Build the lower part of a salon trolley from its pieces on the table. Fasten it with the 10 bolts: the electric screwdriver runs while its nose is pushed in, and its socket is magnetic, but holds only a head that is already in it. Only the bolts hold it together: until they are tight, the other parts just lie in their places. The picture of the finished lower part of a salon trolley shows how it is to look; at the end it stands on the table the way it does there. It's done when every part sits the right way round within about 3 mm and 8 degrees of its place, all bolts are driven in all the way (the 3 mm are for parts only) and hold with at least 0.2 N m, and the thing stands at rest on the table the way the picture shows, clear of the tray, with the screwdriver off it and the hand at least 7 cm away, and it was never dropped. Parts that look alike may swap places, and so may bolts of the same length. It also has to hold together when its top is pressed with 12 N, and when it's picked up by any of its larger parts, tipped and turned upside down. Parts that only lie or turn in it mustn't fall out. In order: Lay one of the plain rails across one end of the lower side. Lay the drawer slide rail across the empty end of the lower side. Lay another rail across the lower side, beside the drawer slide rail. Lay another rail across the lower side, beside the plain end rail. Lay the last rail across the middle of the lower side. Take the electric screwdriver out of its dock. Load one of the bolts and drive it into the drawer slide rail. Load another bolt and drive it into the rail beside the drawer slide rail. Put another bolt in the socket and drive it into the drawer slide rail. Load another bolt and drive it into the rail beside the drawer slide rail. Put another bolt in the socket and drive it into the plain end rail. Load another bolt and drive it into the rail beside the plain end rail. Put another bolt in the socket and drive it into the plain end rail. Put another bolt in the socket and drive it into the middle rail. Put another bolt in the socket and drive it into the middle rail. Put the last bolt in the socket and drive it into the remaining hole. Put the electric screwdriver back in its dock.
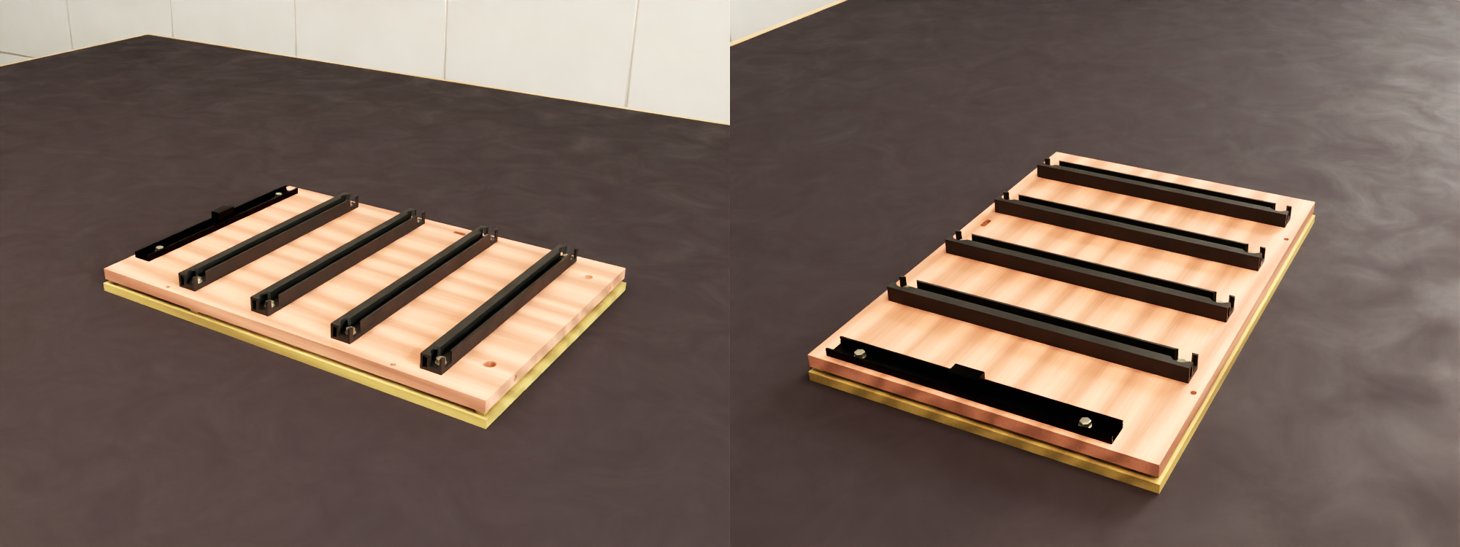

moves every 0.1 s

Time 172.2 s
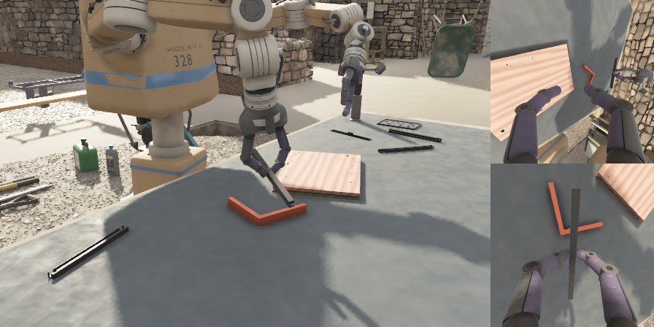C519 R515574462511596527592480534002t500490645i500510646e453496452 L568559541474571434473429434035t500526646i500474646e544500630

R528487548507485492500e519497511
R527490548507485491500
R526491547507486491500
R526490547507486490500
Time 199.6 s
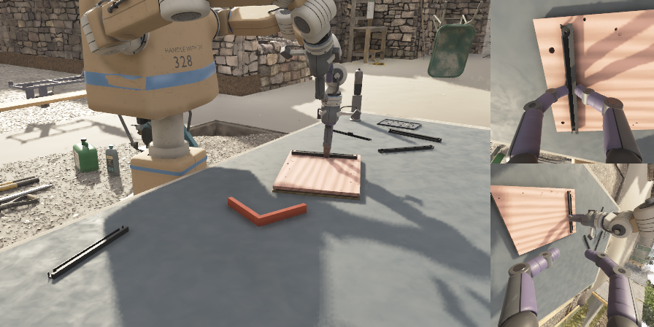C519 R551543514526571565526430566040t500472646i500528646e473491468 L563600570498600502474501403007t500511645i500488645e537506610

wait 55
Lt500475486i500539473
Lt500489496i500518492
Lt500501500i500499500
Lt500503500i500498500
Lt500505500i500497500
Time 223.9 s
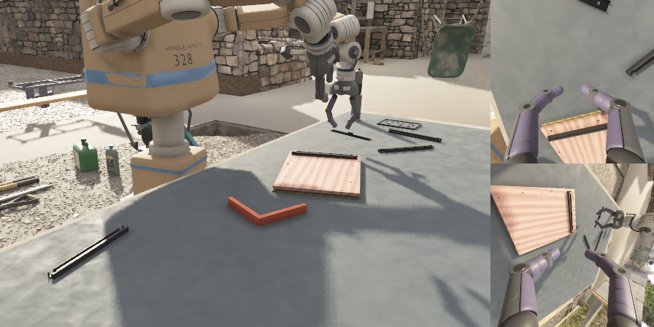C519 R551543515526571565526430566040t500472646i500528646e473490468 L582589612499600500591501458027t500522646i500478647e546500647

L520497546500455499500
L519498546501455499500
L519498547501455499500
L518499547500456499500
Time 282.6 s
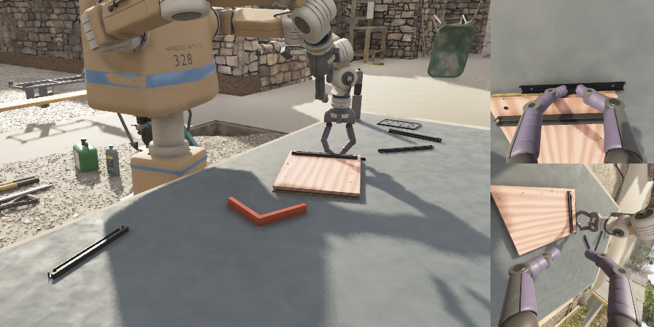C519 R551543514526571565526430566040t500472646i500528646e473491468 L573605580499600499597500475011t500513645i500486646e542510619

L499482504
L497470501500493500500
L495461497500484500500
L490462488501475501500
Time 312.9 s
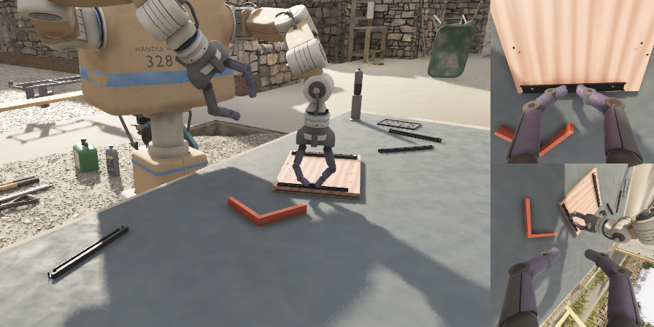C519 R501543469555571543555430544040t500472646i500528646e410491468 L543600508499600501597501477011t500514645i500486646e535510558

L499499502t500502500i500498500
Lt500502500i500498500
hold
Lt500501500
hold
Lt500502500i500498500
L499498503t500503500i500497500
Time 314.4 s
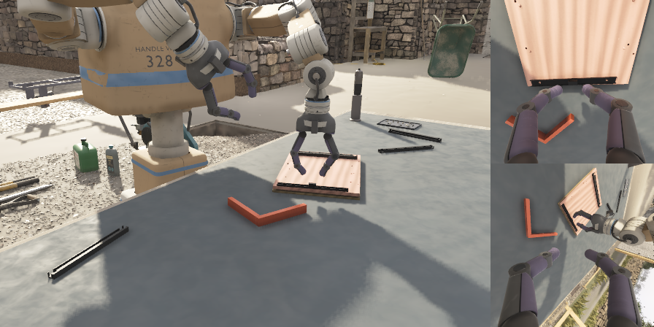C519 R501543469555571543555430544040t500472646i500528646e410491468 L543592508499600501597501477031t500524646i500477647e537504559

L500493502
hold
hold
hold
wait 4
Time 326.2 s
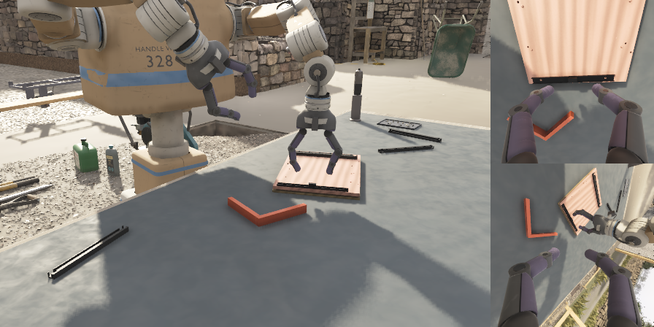C519 R501543469555571543555430545040t500472646i500528646e410491468 L543590507499600501597502477073t500546646i500457647e535503558

L498504497499500500500
L497506497i500493499
L497507496
L498507496499500499500
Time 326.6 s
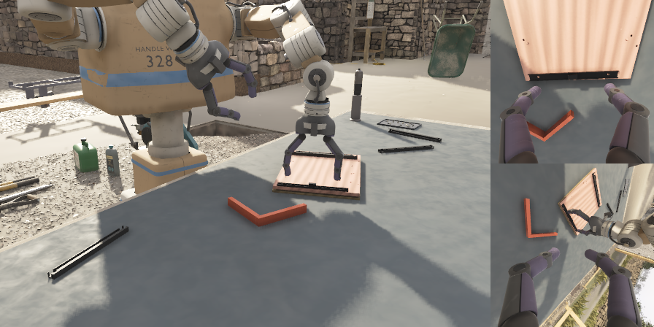C519 R501543469555571543555430545040t500472646i500528646e410491468 L542593505499600501597502477103t500560646i500441647e531507556

L499508498
L499509500498500500500
L499509501
L499507503
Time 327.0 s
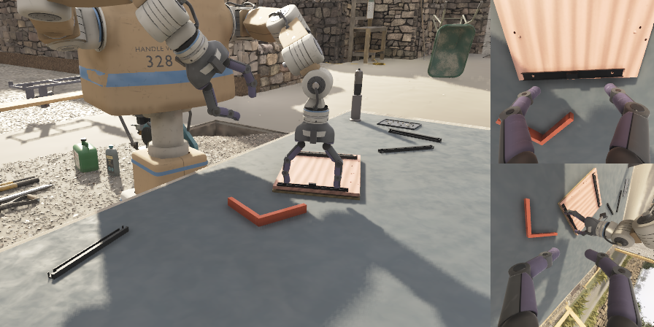C519 R501543469555571543555430545040t500472646i500528646e410491468 L542598503499600499597501477104t500561646i500440647e529510555

L499506503
L499505503
L500503503
L500501504
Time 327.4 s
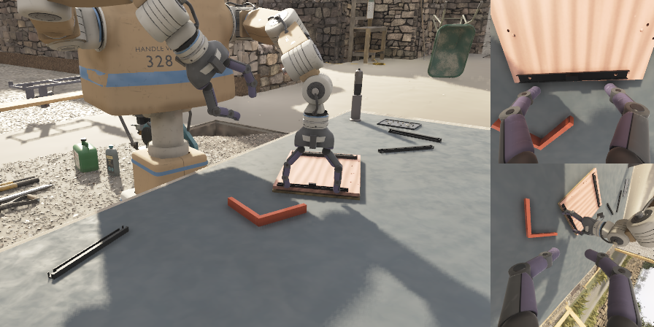C519 R501543469555571543555430544040t500472646i500528646e410491468 L542600503499600499597501477104t500561646i500440647e529512555

hold
L500499504
hold
hold
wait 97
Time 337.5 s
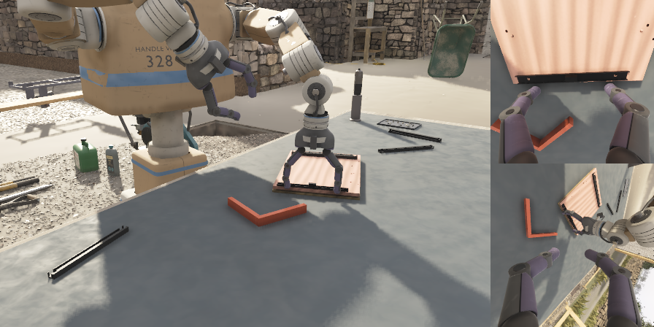C519 R501543469555571543555430544040t500472646i500528646e410491468 L542601503499600499597501477104t500561646i500440647e529512555

L499498504
L500498505
L500498506
L499498506
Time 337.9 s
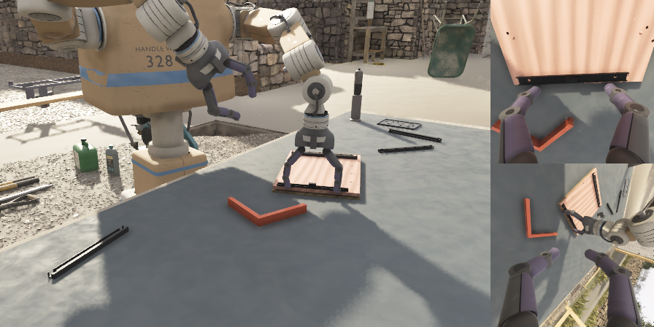C519 R501543469555571543555430544040t500472646i500528646e410491468 L542600504499600499597501477104t500561646i500440647e530512555

L500497505
hold
L499499504
hold
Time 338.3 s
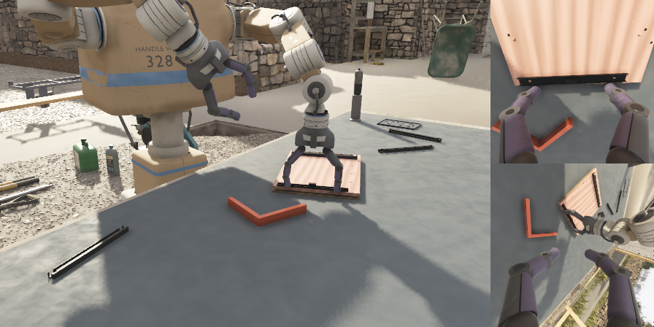C519 R501543469555571543555430544040t500472646i500528646e410491468 L542600504499600499597501477104t500561646i500440647e531511556

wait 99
L499498503
L499498504500501500500
hold
L500498504
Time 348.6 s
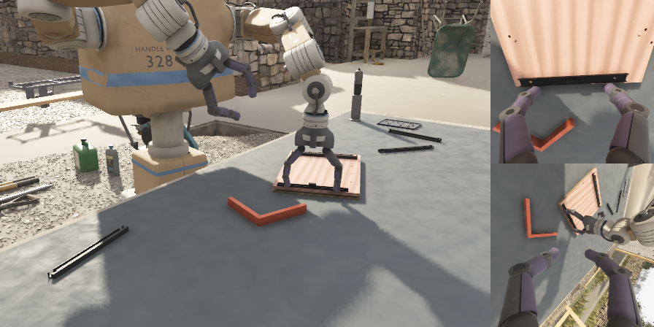C519 R501543469555571543555430544040t500472646i500528646e410491468 L542600504499600499597501476104t500561646i500440647e532511556

hold
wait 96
L499499504
L499500504
hold
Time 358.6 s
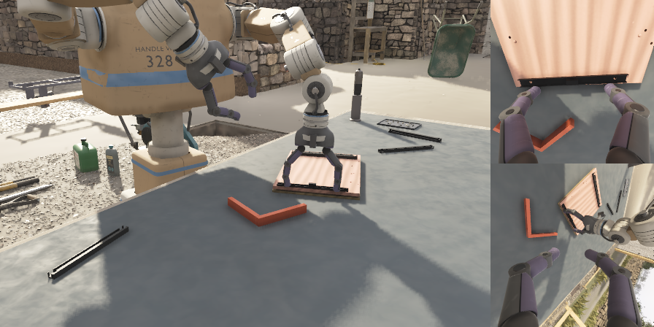C519 R501543469555571543555430544040t500472646i500528646e410491468 L542600504499600499597501476104t500561646i500440647e532511556

L500500504
hold
hold
hold
hold
hold
hold
hold
Lt500499500
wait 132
L499499503
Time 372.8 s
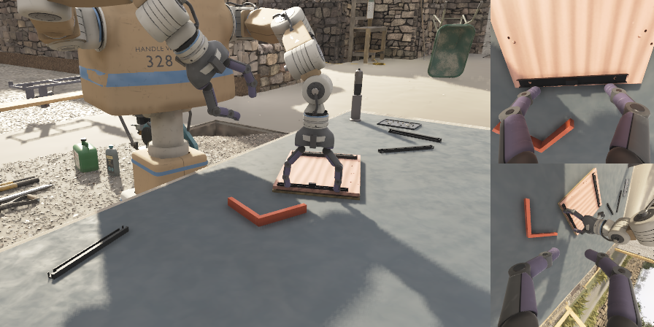C519 R501543469555571543555430544040t500472646i500528646e410491468 L542600505499600499597501476104t500561646i500440646e532511556

L499499502
L498498500
L498496499
L498492499
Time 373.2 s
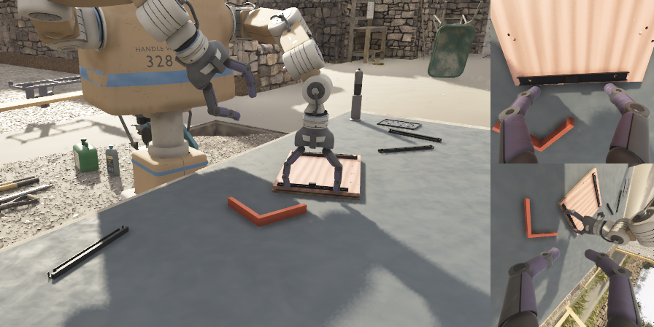C519 R501543469555571543555430544040t500472646i500528646e410491468 L542600504499600499597501476104t500560646i500440646e530511555

L499487500t500499500i500502500
L499483501t500489500i500512500
L500480503t500489500i500512500
L500481504t500491500i500512500
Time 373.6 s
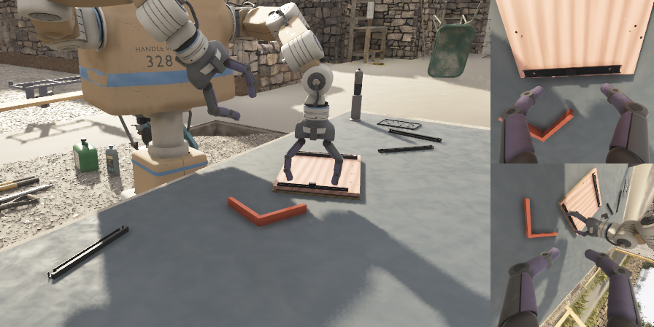C519 R501543469555571543555430544040t500472646i500528646e410491468 L542594502499600499597501476087t500552646i500448646e530508555

L500486504t500495500i500512500
L500491504t500496500i500512500
Lt500495500i500512500
L499498504t500493500i500512500
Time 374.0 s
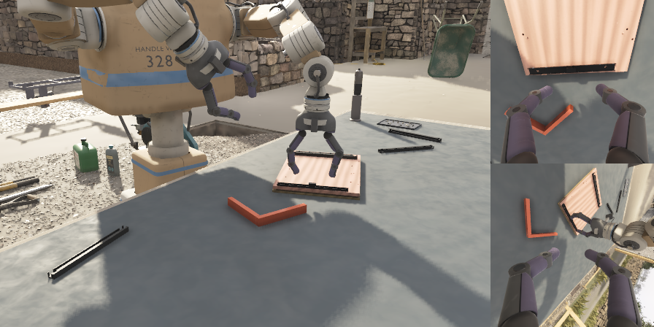C519 R501543469555571543555430544040t500472646i500528646e410491468 L542590503499600499597501476070t500547646i500460646e530505555

Lt500492500i500512500
Lt500489500i500511500
Lt500488500i500505500
Lt500488500i500504500
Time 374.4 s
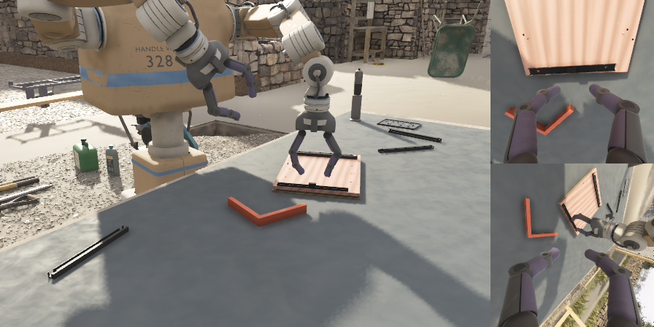C519 R501543469555571543555430544040t500472646i500528646e410491468 L542590503499600499597501476046t500536646i500473647e530505555

Lt500497499i500506499
Lt500488496i500522493
Lt500478491i500535484
Lt500478492
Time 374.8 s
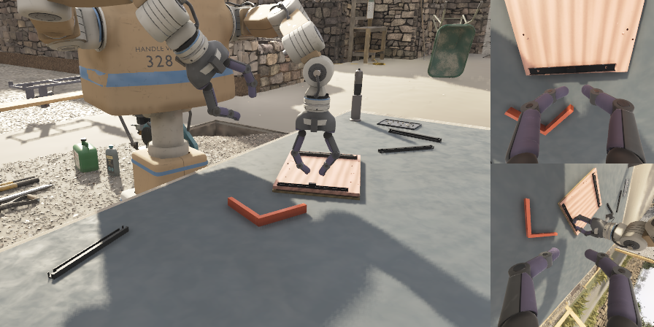C519 R501543469555571543555430544040t500472646i500528646e410491468 L542590503499600499597501476008t500518642i500493641e530505555

Lt500506504i500483506
Lt500512506
hold
hold
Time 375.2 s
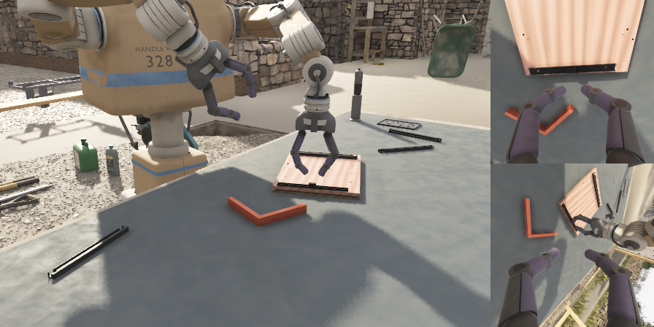C519 R501543469555571543555430544040t500472646i500528646e410491468 L542590503499600499597501476027t500523646i500480646e530505555

hold
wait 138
Rt500501500i500498500
R496500501498498500500t500504500i500496500
R492503499495496499500i500496500
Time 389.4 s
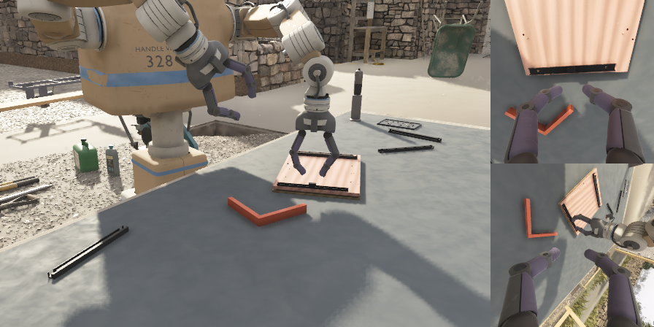C519 R500543469555571543555430546037t500473646i500527646e410490468 L542590503499600499597501476031t500524646i500477646e530505555

R484508495491491498500t500504500i500496500
R477512492486486498500t500504499i500494498
R470517488482482498500t500514496i500479493
R465522485478477498500t500523491i500467485
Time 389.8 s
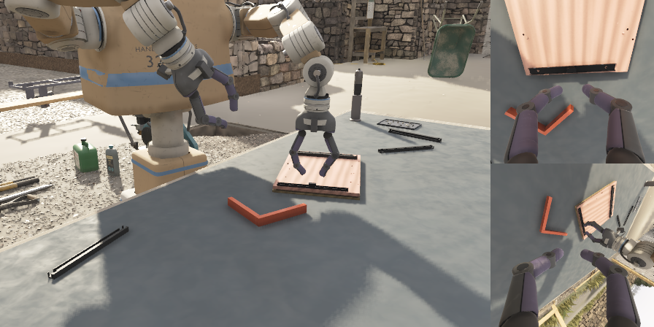C519 R491549465550577539542439567021t500480644i500518644e405489467 L542590503499600499597501476031t500524646i500477646e530505556

R461523483477474498500t500497502i500504503
R459522484478473499500i500516506
R459521485479472501500i500518507
R459522486480471501500
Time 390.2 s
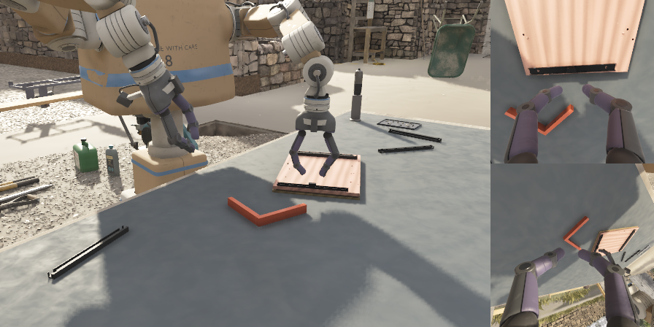C519 R474559457538588530509465593024t500479646i500519646e398485467 L542590503499600499597501476031t500524646i500477646e530505556

R461522486481470502500e494500499
R461522485482470503500e494507497
R460523485483470504500e494511496
R460524485484469504500
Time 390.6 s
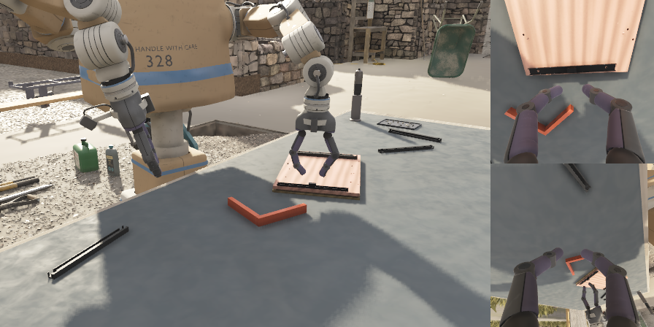C519 R457570449525595519468489594027t500477646i500522647e393487466 L542590503499600499597501476031t500524646i500477646e530505555

R461524486485468505500e494511497
R461525486486468506500e494515496
R462525486488468507500e495516496
R463524487489468508500
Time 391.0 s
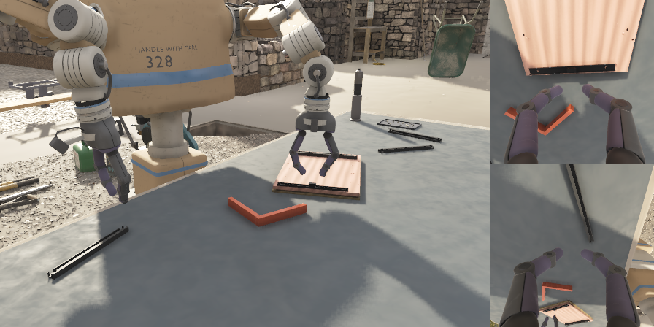C519 R440581442511599509428502570028t500477646i500522647e388492465 L542590503499600499597501476031t500524646i500477646e530505556

R468523489491472508500e497513497
R475523492493478506500
R483521495496486504500
R492517498498494502500e502514497
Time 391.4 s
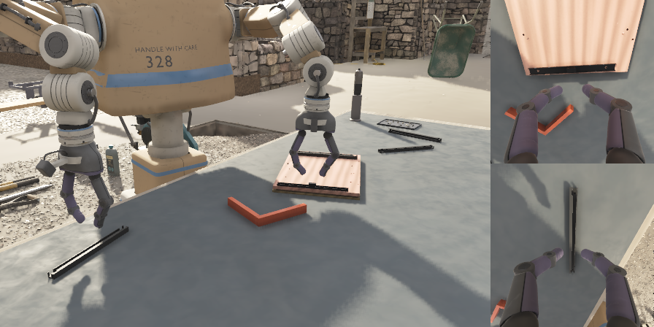C519 R429591438501600501410500543028t500477646i500522647e387496464 L542590503499600499597501476031t500524646i500477646e530505556

R497510500
R499503501
hold
hold
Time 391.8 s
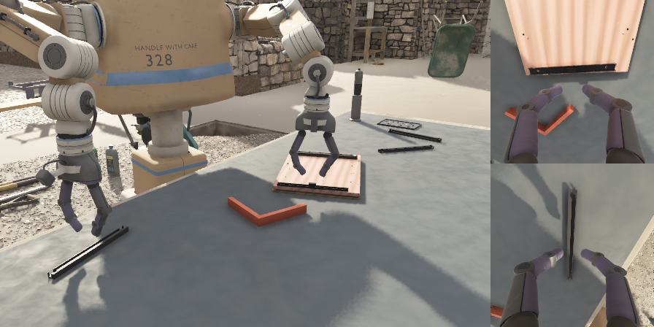C519 R428594437500600501409500542028t500477646i500522647e386499463 L542590503499600499597501476031t500524646i500477646e530505555

hold
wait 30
R500499502
R501502502
R503506503
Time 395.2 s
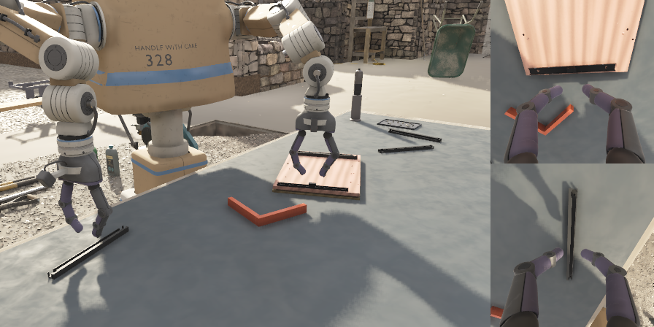C519 R428595438500600501409500542028t500477646i500522647e387499463 L542590503499600499597501476031t500524646i500477646e530505555

R503512503
R501517502499500500500
R500516502
R500512502
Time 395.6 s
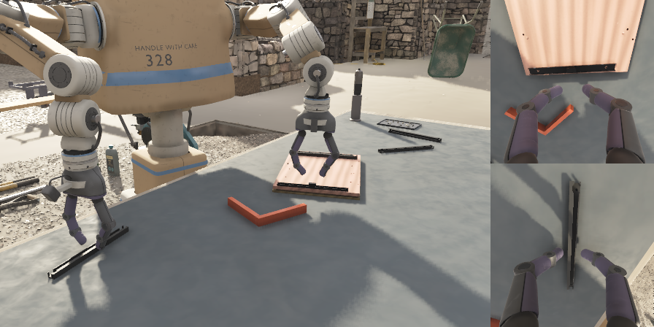C519 R429602438500600500409500542028t500477646i500522647e388503463 L542590503499600499597501476031t500524646i500477646e530505555

R501507502
R501504502
R501501502
hold
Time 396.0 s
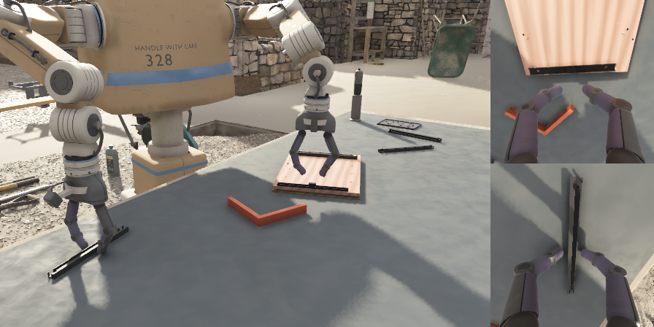C519 R429604438500600500409500542028t500477646i500522647e389505463 L542590503499600499597501476031t500524646i500477646e530505555

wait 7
R499499502
R499500502
R500501501
Rt500506500i500495500
Ri500495500
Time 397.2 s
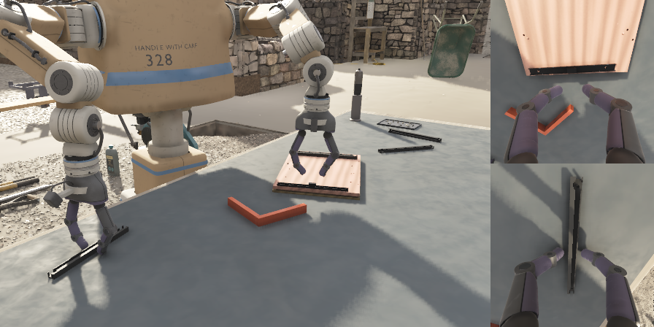C519 R429604438500600500409500542025t500479646i500521647e389505463 L542590503499600499597501476031t500524646i500477646e530505555

hold
Rt500506500i500495500
R498500503t500506500i500495500
Rt500506499i500495500
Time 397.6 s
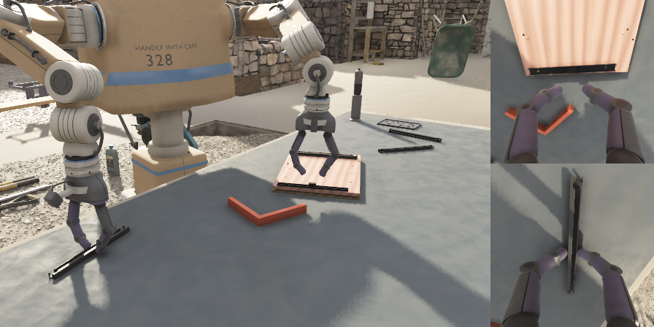C519 R429604438501600500409501542013t500485647i500515647e389505463 L542590503499600499597501476031t500524646i500477646e530505555

Rt500507499i500495500
R498500502t500502499i500499499
Rt500515494i500480491
Rt500526486i500465478
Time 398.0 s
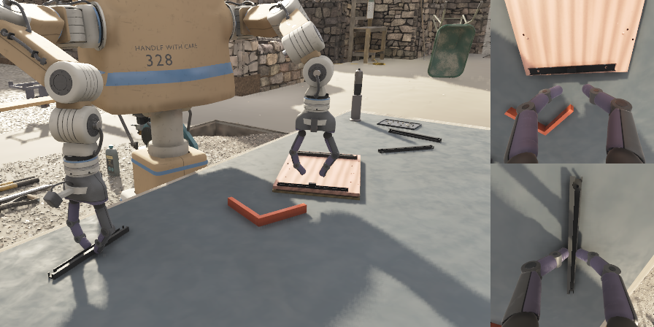C519 R429604438501600500409501542009t500487646i500513646e389505463 L542590503499600499597501476031t500524646i500477646e530505555

Rt500532480i500456468
Ri500457469
hold
Re498515500
